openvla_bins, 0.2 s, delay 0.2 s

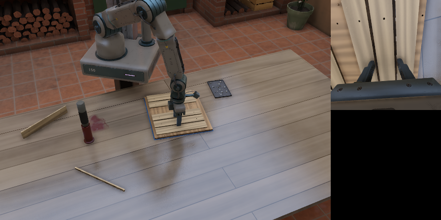R 58 44 1559, 0 74 67, 21 65 -73, 56. Base. Camera 1097, 0 -75 -66

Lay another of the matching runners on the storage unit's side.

128 127 127 128 128 128 132 128 128 128
